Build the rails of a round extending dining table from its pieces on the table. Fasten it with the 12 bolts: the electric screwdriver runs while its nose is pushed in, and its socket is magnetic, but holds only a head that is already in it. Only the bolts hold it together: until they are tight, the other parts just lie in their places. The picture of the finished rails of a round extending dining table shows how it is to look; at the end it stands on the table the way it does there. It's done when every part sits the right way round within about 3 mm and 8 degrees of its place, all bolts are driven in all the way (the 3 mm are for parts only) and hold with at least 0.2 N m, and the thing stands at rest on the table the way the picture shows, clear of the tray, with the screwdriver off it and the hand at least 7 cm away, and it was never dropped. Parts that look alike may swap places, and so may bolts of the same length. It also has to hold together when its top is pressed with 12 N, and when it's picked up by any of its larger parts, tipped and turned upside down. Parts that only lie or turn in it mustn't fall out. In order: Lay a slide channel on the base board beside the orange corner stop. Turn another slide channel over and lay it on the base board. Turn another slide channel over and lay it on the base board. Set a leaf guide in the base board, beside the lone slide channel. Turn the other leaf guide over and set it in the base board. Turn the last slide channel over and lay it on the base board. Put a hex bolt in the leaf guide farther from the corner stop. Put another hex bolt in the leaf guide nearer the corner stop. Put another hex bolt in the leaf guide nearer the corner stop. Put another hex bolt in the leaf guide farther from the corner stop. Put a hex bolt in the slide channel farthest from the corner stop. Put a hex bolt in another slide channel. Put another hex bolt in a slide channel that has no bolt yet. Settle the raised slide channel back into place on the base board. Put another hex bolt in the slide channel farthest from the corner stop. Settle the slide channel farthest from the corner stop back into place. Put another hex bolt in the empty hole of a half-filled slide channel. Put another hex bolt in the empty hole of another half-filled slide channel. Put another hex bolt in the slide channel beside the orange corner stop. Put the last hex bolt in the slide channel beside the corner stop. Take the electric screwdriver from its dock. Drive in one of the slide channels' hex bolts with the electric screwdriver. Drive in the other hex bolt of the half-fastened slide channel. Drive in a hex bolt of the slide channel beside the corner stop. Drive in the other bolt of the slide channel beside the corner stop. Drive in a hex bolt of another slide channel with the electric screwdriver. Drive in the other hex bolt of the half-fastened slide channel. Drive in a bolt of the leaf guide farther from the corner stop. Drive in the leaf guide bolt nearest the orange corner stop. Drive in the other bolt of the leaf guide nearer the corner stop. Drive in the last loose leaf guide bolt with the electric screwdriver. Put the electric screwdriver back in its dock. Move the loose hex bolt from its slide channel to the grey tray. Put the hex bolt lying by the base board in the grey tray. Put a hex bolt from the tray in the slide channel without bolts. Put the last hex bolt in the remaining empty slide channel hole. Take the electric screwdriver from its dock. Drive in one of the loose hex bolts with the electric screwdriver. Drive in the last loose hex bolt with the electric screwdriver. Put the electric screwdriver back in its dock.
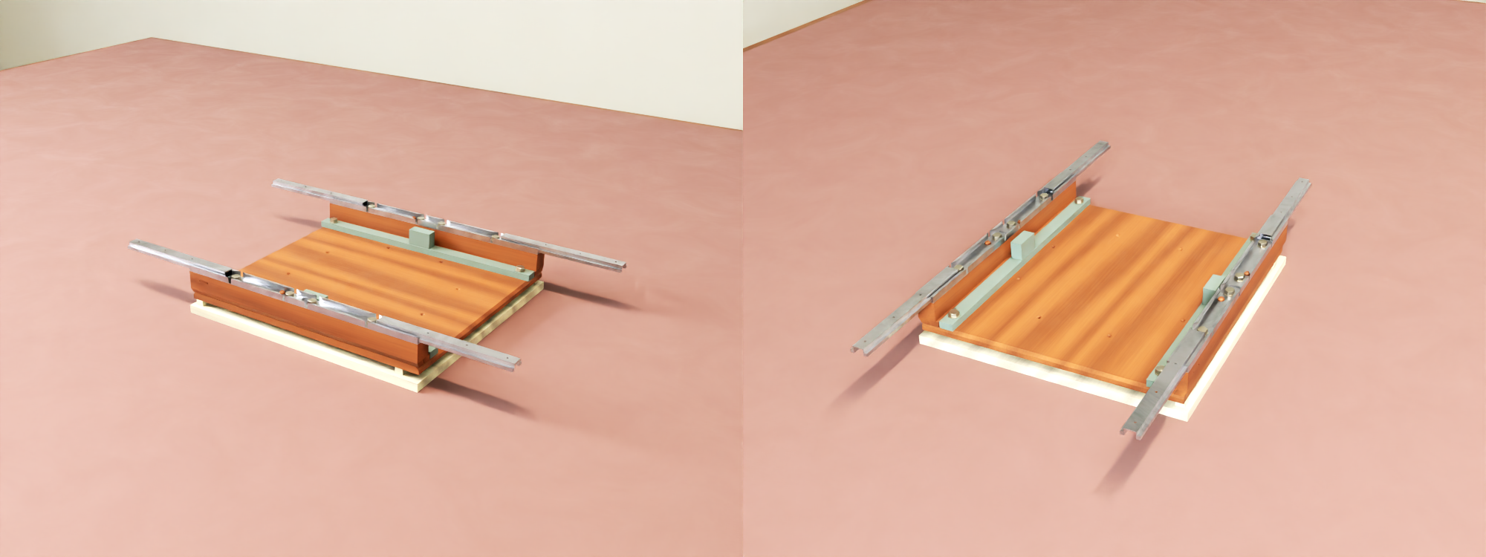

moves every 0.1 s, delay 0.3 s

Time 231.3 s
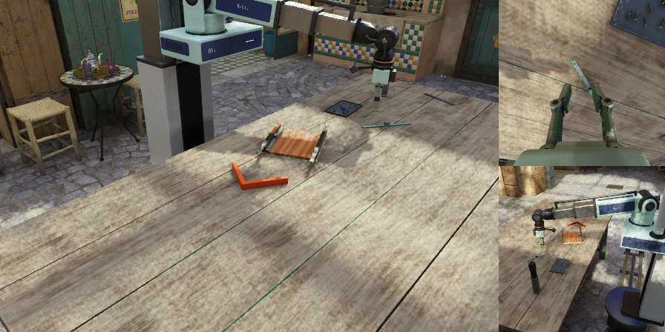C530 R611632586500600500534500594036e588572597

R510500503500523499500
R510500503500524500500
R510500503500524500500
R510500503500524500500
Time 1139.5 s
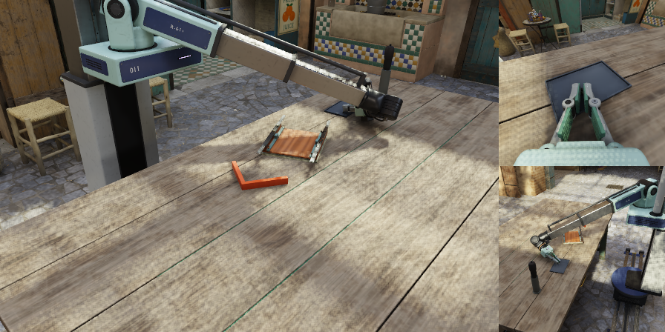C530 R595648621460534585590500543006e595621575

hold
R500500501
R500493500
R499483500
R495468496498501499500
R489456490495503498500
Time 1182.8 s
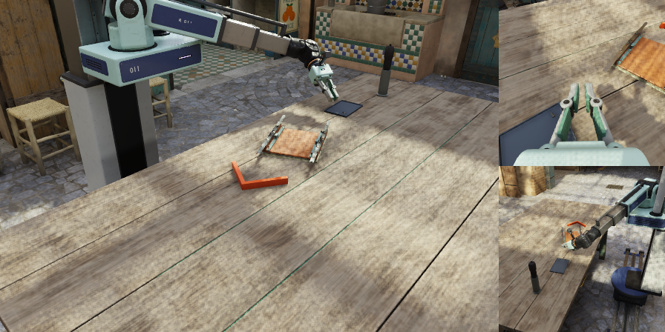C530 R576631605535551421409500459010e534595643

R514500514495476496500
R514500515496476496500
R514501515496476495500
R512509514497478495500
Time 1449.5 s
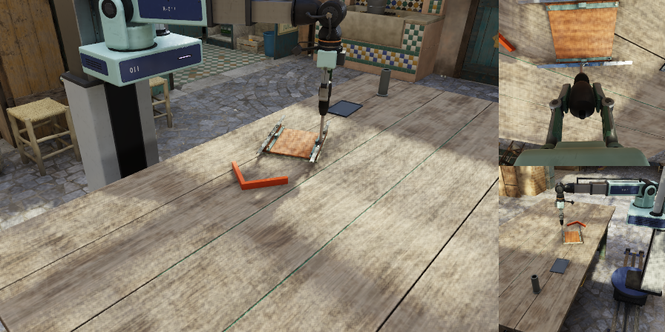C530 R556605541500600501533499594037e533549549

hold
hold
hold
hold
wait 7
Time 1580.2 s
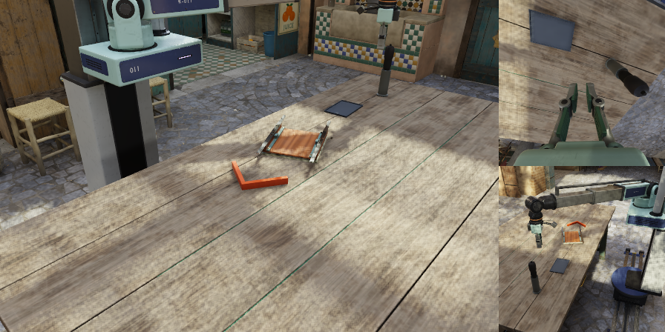C530 R623595641501600501538499592015e600538638

R463522445
R462523444
R462523443500499500500
R462523443
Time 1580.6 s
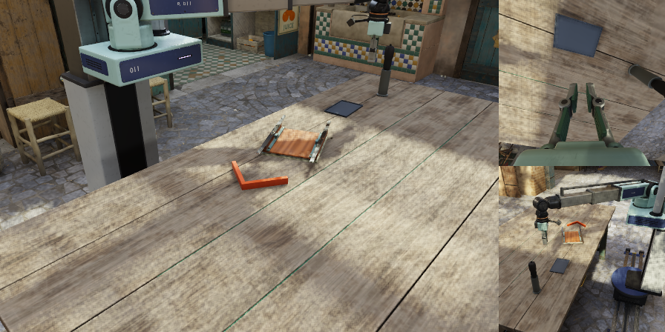C530 R611602622500600501537499593015e588545621

R463523443500499500500
R462523444
R462522444499499500500
R462522444
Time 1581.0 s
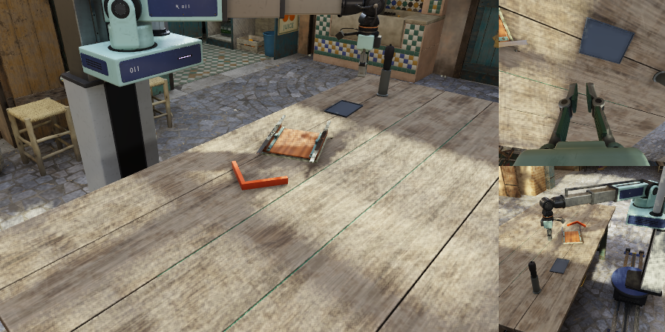C530 R596611601500600501536499593015e572553600

R462523444499499501500
R462523445
R463522445499499500500
R463522445499499500500
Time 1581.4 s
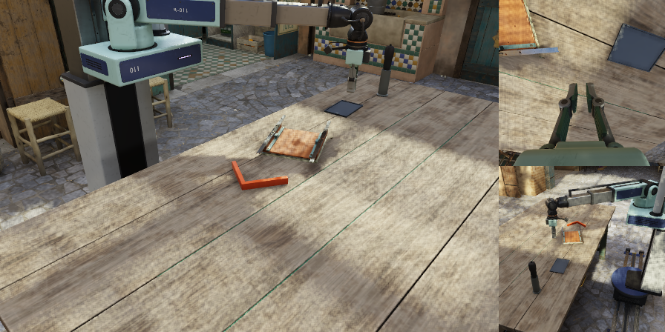C530 R586617585501600501535499594015e563558589

R463522444
R463522444500499500500
R464522447
R466520451500499500500
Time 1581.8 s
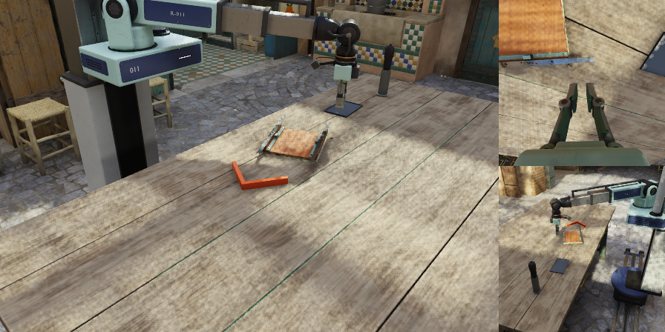C530 R572626565500600500534500594015e548566569

R472519458
R477518466499499501500
R486517477
R492516488
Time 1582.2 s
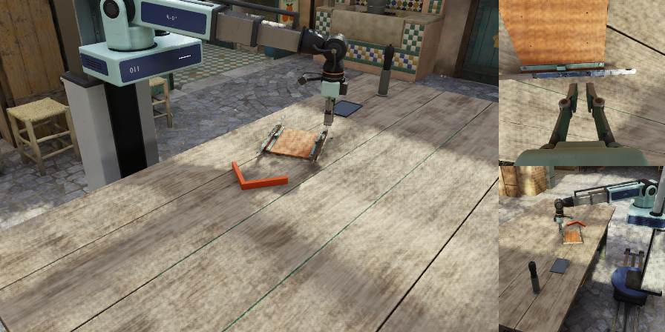C530 R562632550501600501533499594015e539571558

R497511495
hold
R500502500
hold
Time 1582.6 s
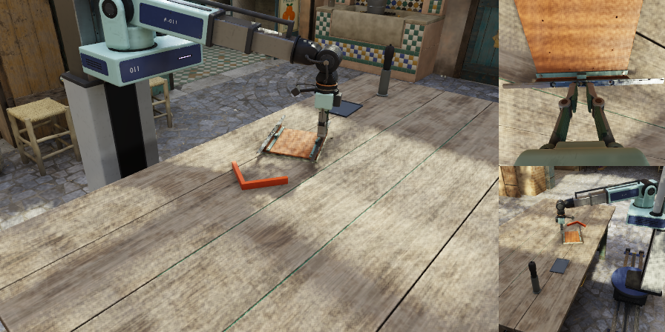C530 R557637542500600500533500594015e534576551

hold
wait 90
R500500500500500500496
hold
R500501500
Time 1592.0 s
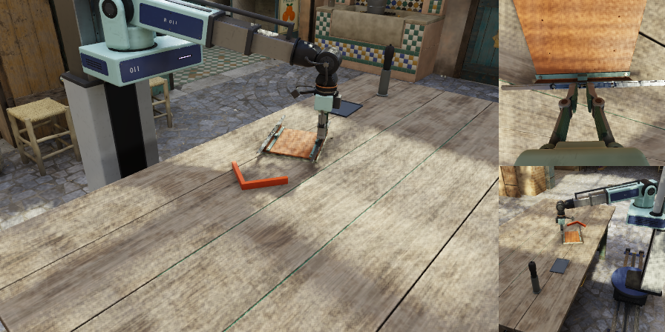C530 R557638542500600500533500594015e534577551

R499504500
R499506500
R499507500
hold
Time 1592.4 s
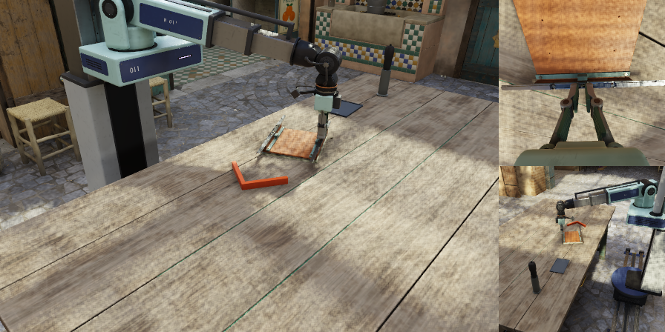C530 R557638542500600500533500594011e534577551

hold
R500501500
hold
hold
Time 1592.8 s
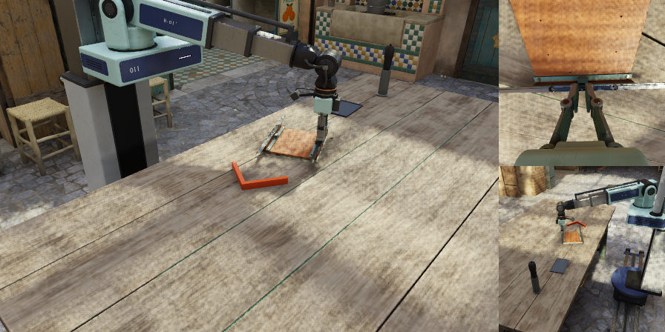C530 R556641542500600500533500594011e534579551

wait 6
R500500500500500500489
hold
hold
hold
hold
hold
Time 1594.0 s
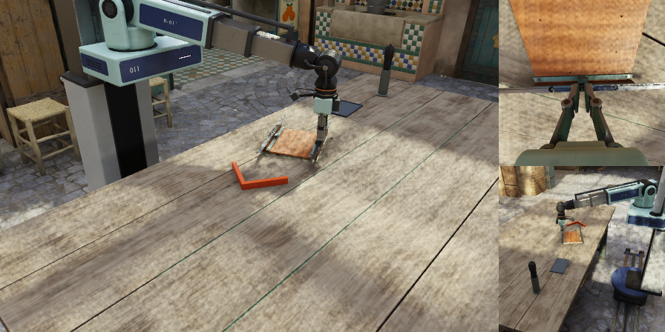C530 R556641542500600500533500594002e534579551

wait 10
R500495500
R500487501
R503480510500498500500
R508477523500496500500
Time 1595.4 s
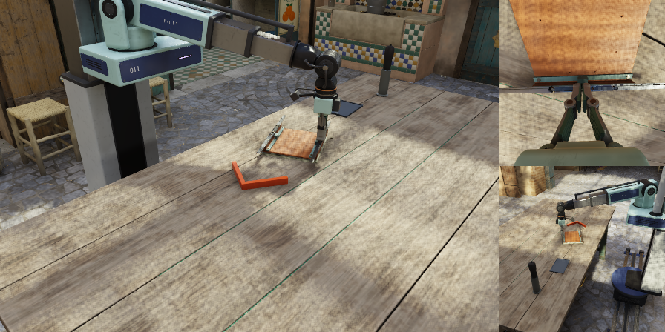C530 R556641542500600500533500594002e534579551

R514481539500493500500
R520489552500490500500
R523496561500488500500
R525500565500488500500
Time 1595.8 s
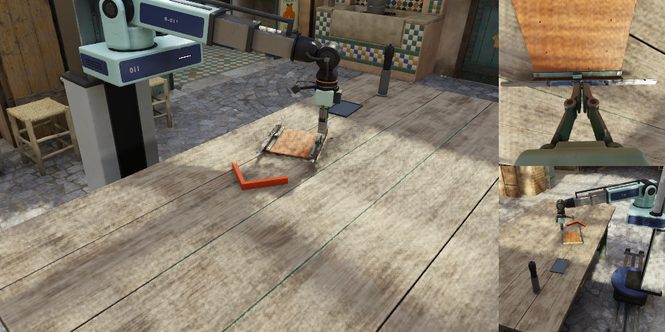C530 R558634548500600500529500596002e536573556

R525500567501488500500
R525500567501488500500
R525500567501488499500
R525500567501488499500
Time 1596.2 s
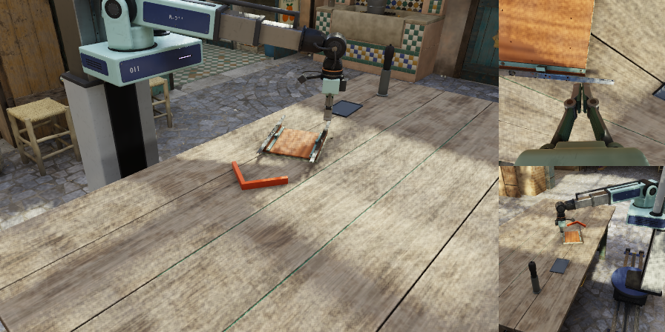C530 R565633566500600499518501598002e541572569

R525500567501488500500
R525500567500487500500
R525499567500487500500
R525499567500488500500
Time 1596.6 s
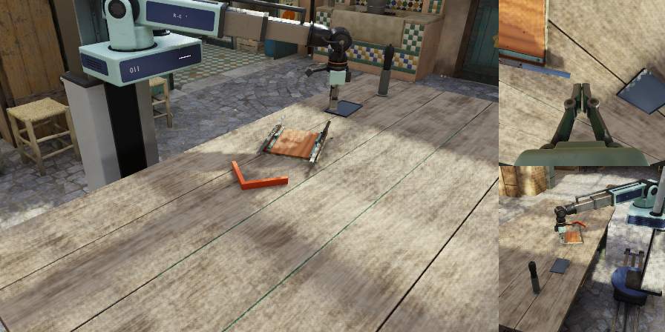C530 R573633588500600500504500600002e548572587

R524501565501488500500
R523505563501489500500
R518516550501491500500
R512528532500494500500
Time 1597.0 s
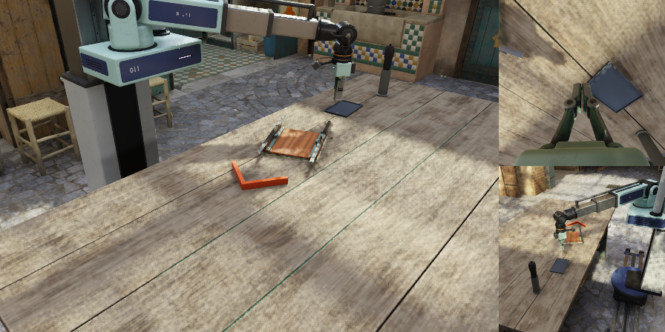C530 R583633612500600499488501599002e559572611

R506535515
R503534505
R501526502
R500518500
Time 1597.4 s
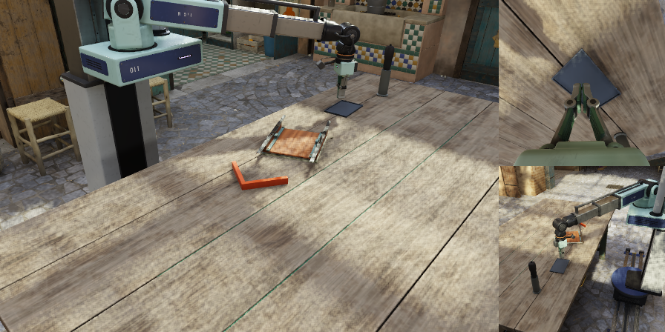C530 R588640625500600500480500598001e564579622

R500511500
hold
hold
hold
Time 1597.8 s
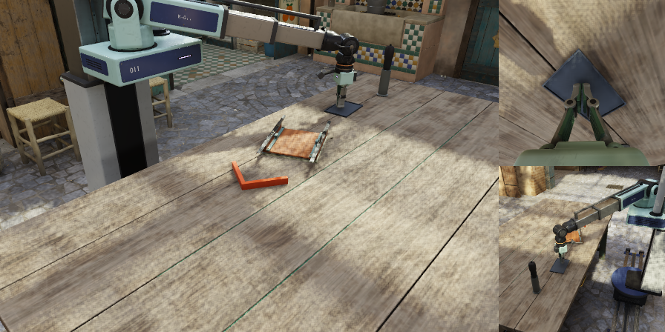C530 R588647626500600500480500598002e565584623

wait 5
R500500500500500500514
R500500500500500500509
hold
hold
hold
